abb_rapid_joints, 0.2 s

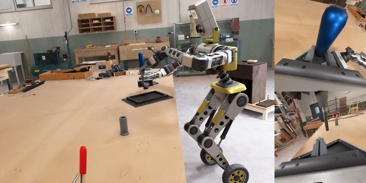R joints 48 32 -55 72 -34 55 -93, 528 -29 100, 9 100 0, 100 -9 0, 2. L joints 88 32 -77 105 -128 58 47, 564 6 237, 71 -46 -53, -55 -84 -1, 34. Torso joints 298. Base. Camera 937 1622 521, -19 -95 -26, -97 22 -8
T_ROB_R: MoveAbsJ [48.3,32.0,-55.4,71.9,-33.7,54.8,-93.0], vmax, fine, tool0;
T_ROB_R: g_MoveTo 2.2;
T_ROB_L: MoveAbsJ [88.4,32.0,-77.1,104.7,-128.1,58.2,47.1], vmax, fine, tool0;
T_ROB_L: g_MoveTo 34.4;
Set_torso [297.8];
Set_base [0.0,0.0,0.0];

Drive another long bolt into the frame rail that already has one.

T_ROB_R: MoveAbsJ [48.3,32.0,-55.9,71.8,-33.2,54.7,-93.6], vmax, fine, tool0;
T_ROB_R: g_MoveTo 4.4;
T_ROB_L: MoveAbsJ [92.6,27.8,-78.9,109.4,-132.8,67.4,60.4], vmax, fine, tool0;
T_ROB_L: g_MoveTo 24.5;
Set_torso [300.8];
Set_base [-0.1,-0.1,0.0];
